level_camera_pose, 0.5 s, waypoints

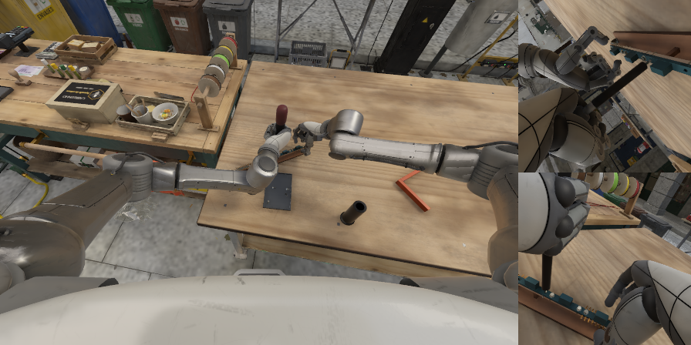R 155 645 516, -24 97 -10, -40 0 92, 21, tips 15 25 122, 17 77 123, 6 47 80, -11 44 71. L 35 538 537, -36 7 93, -93 -12 -35, 0, tips 24 -69 112, 22 -45 68, 6 -43 69, -10 -41 63. Base. Head 0 58. Camera 682, 0 85 53, 100 0 0
R539661379476597490460500592021t500500500i500500500m500500500r500500500 L509635384464507593407488465000t500500500i500500500m500500500r500500500 B500500500 E500500

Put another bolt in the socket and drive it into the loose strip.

R539661379476597489459500591021r500501499 L509635384465506594407488466000t501498499i500501499m499495500r499498498 E501500
